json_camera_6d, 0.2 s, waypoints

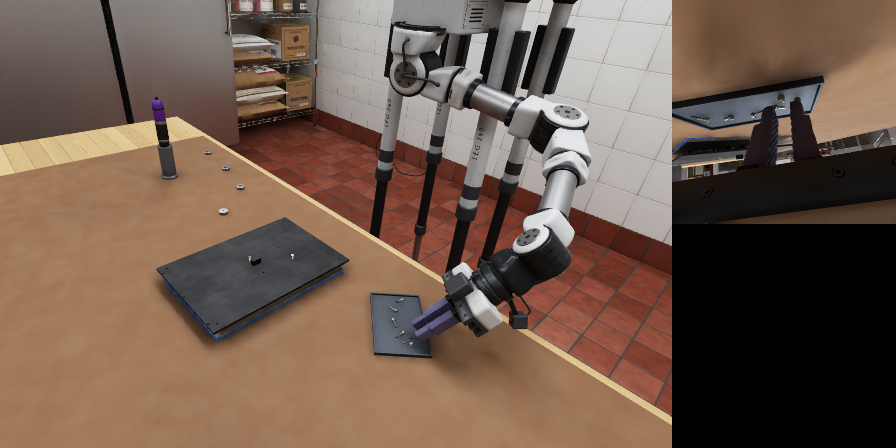R 146 177 684, -74 59 31, 7 53 -85, 14. Base. Camera 529, 6 -85 -52
{"arm": {"position": [0.146, 0.177, 0.684], "rotation": [0.665, 0.608, 0.433, 0.069, 0.528, -0.846], "gripper": 0.014}, "base": [0.000, 0.000, 0.000]}

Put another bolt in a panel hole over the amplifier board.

{"arm": {"position": [0.148, 0.182, 0.688], "rotation": [0.665, 0.605, 0.439, 0.078, 0.528, -0.846], "gripper": 0.014}, "base": [0.000, 0.000, 0.000]}
